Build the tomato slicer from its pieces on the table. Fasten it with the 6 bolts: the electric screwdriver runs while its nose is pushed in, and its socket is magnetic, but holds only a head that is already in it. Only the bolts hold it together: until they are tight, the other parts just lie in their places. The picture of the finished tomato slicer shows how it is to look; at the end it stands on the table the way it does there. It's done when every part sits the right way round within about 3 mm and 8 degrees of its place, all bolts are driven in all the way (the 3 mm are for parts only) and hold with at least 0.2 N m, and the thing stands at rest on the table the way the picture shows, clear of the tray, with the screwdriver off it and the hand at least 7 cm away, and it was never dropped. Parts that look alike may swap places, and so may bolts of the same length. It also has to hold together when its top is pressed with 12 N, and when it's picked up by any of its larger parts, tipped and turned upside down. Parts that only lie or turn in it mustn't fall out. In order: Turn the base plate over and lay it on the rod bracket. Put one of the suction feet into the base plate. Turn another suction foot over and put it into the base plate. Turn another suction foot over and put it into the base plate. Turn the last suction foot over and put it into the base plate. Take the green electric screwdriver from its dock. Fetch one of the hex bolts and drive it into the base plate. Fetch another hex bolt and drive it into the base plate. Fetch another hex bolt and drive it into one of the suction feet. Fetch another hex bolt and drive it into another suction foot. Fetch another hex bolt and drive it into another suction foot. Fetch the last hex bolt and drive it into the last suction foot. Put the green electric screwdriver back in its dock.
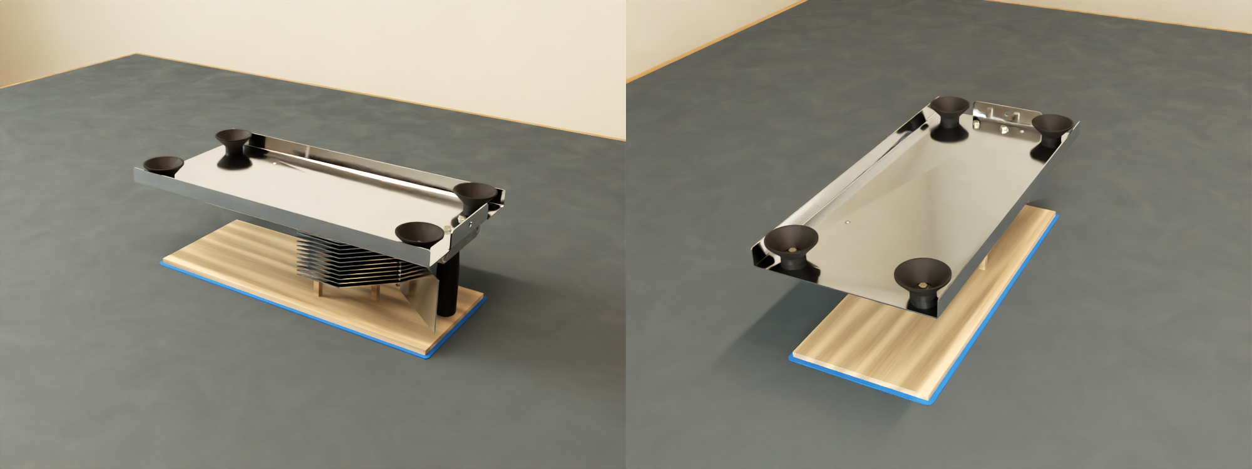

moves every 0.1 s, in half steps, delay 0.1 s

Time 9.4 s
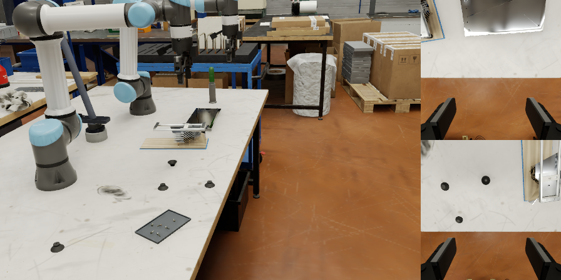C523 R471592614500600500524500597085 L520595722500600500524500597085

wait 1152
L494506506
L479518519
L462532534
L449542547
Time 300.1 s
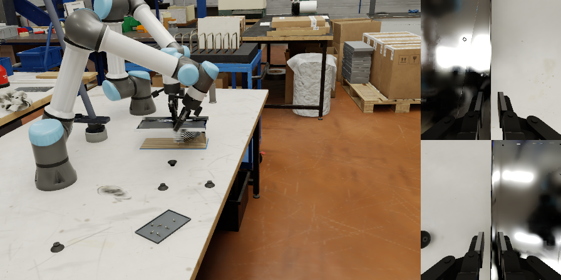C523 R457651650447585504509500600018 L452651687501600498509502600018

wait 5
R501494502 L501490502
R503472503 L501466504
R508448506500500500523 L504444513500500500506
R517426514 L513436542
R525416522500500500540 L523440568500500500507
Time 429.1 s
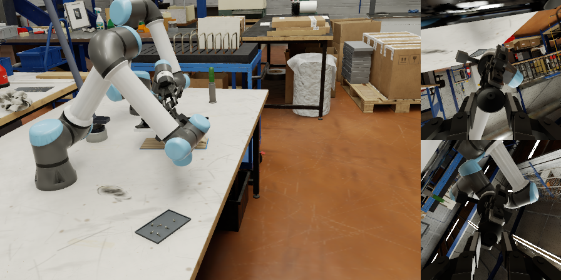C523 R453627643482466592442428462028 L452624652518534408596473508037

R510518443497508511503 L508496541516500504500
R505516436496516520500 L525508534527498506500
R502512437496520526500 L533514526533498507500
R501512441494522529500 L532516524537500505500
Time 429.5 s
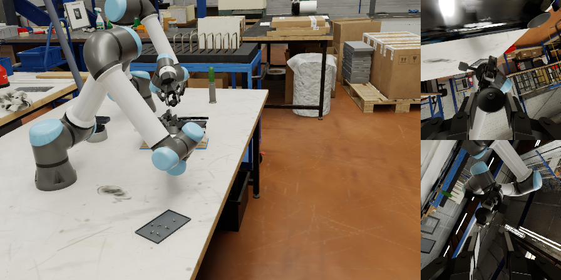C523 R455631629496466594449420469031 L456625659516549414597475505037

R502510445493520531505 L532516524538500507500
R502510445493520531500 L535514525538498507500
R500510446492522530503 L535514525540498507500
R501512448492522530500 L535514525539500505500
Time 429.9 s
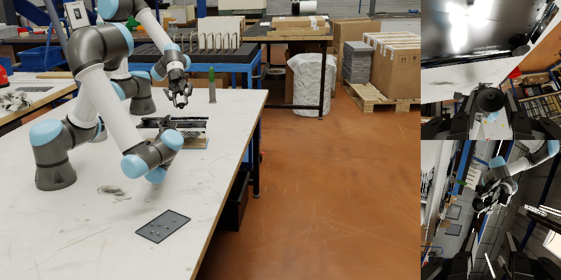C523 R455633617519473594465408480038 L464629664513571431598480498037

R503512449492522530503 L535512525537500505500
R503510447493520531500 L535512525537498505500
R503510447493520531500 L534512523537498505500
R503512447492522530500 L534512523535500506500
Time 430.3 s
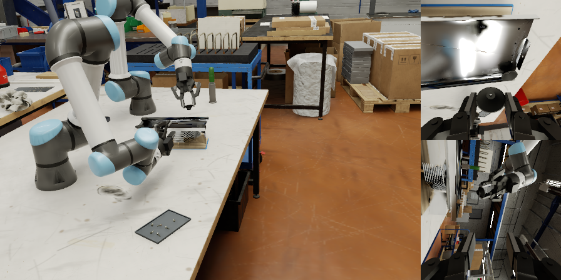C523 R455636605539484591485402489041 L471632670509588453599486494037

R501514448492522530505 L534514523536500508500
R503514447491522532500 L532514524538498507500
R503512447491522532503 L532514522537500505500
R503510447491522532500 L534514521537500505500
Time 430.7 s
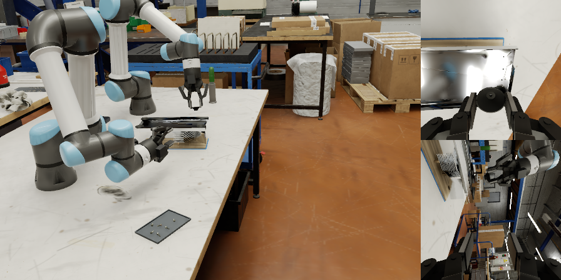C523 R456639595554497584504400494050 L478635674505597474599493492037

R503512447491522532503 L531516520533500505500
R500514446491524532500 L526522517526500504500
R500514446492524530500 L518530511520500502500
R500512446493524531500 L512536505511500503500
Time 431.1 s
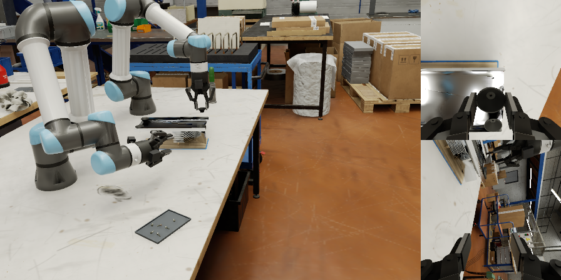C523 R456642581567517573529404496052 L484640678501600498600499490037

R500510446491522532505 L504528501504500501500
R500512446491522532500
R500514446491524532500 L500502500
R500514446491524532503
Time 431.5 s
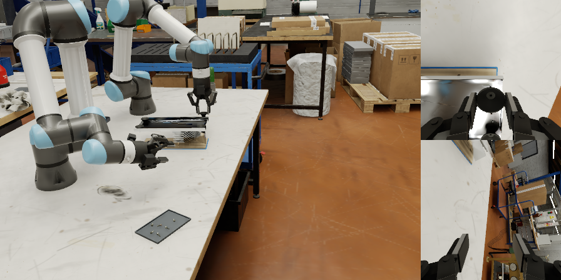C523 R456645569571537560550413494057 L485643679501600500600499490037

R498514446491522532505
R497514442491522532500
R498514444492524530503
R498514444492524530500
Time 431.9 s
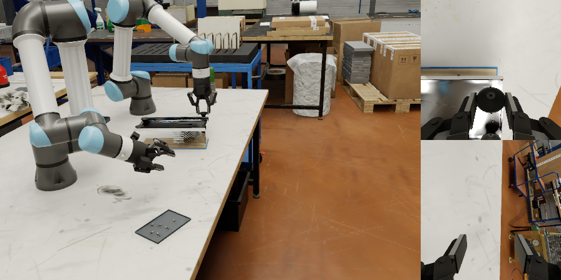C523 R455647559570554548565425489066 L485643679501600500600499490037

R498514446493522531503
R498514446491522532500
R498512446491522532500
R500512444493522531500
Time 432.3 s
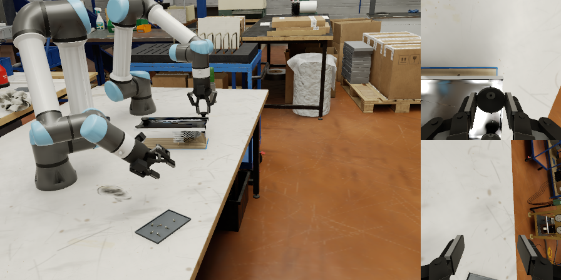C523 R455651545561573532579443479068 L485643679501600500600499490037

R499512442493522531505
R499512442491522532500
R498512444492522534503
R496514447493522533500
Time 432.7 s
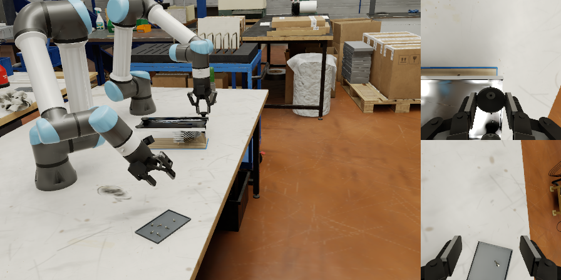C523 R455653533546586519586461467077 L485643679501600500600499490037

R496514445493520531500
R498514444491520532500
R496514445491522532509
R495512443491522532500
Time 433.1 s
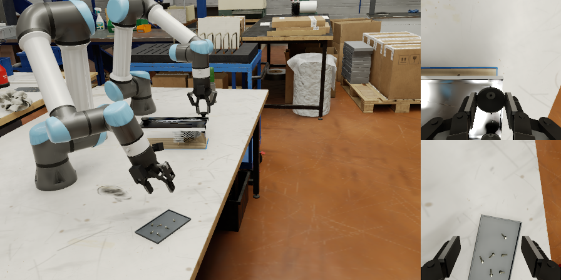C523 R454656521528596508586479454086 L485643679501600500600499490037

R495510443493522531500
R496510447493520531500
R497510455494518529500
R498508467494514523500
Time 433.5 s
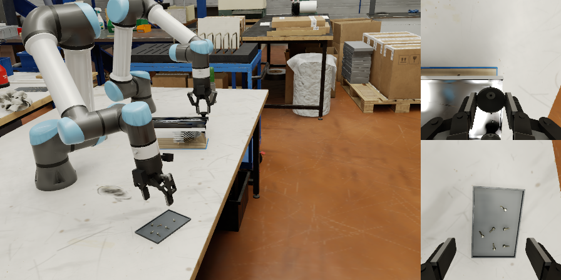C523 R453658509506600502581496441085 L485643679501600500600499490037

R498506480496508514500
R500502492
hold
hold
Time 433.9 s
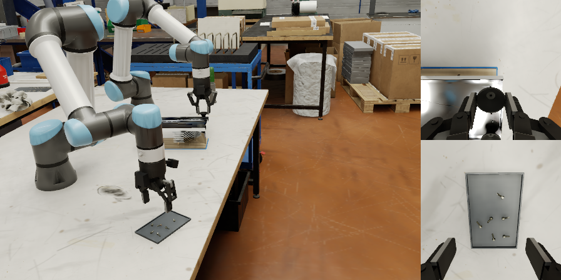C523 R452659506500600500579500438086 L485643679501600500600499490037

hold
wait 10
L500504500
L500512500
L499520498
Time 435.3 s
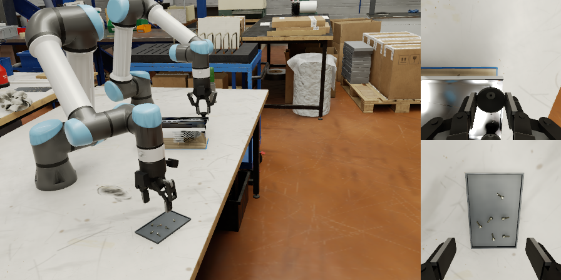C523 R452659506500600500579499439085 L485645679500600500600499490037

L499520498
L498516499
L498510501
L500506500
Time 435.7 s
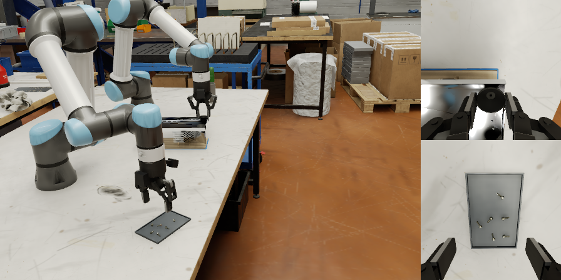C523 R452659506500600500579499439085 L485648678501600500600499490037

L500504500
hold
hold
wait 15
L500500500500500500515
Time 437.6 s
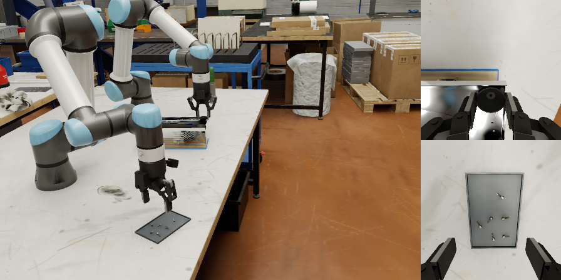C523 R452659506500600500579499439085 L485649678501600500600499490037

L500500500500500500509
hold
hold
hold
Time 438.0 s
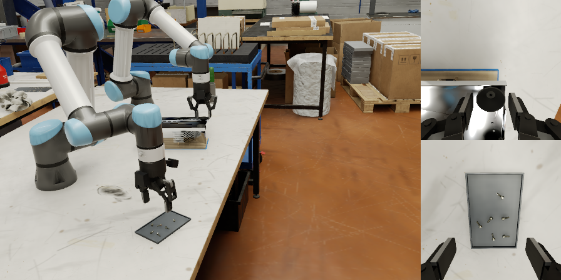C523 R452659506500600500579499439085 L485649678501600500600499490046

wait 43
L501488504
L503466510
L505454530500498500504
L505456565500494500500
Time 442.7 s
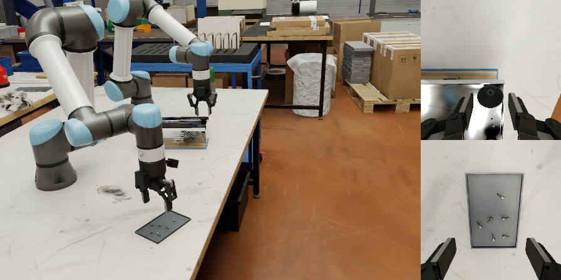C523 R452659506500600500579499439085 L485643682501600499600499491051

L506468590500492500500
L507474598500492500500
L508476600501492502500
L507478598502492501500
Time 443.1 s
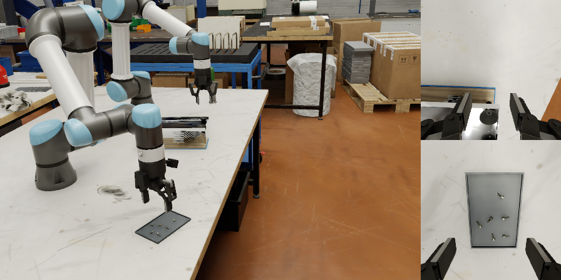C523 R452659506500600500579499439085 L487636702501600499600499497050

L504480597502494499500
L503482599502494499500
L506482603502492501505
L509480604502492501500
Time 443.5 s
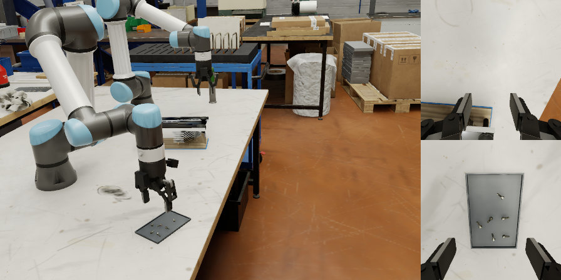C523 R452659506500600500579499439085 L488632724501600499600499502050

L511480603502492499500
L511480603502492499500
L510480601502492501500
L508478602502492501500
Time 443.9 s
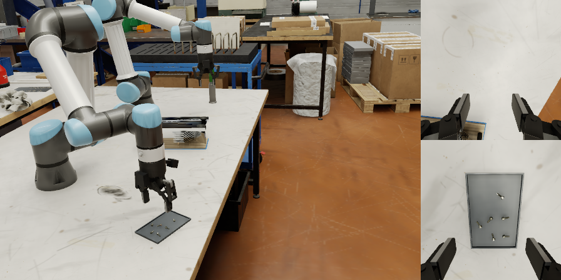C523 R452659506500600500579499439085 L490628746501600499600499508055

L506480601502492501500
L506480601502492501500
L507480600502492499504
L506478601502492499500
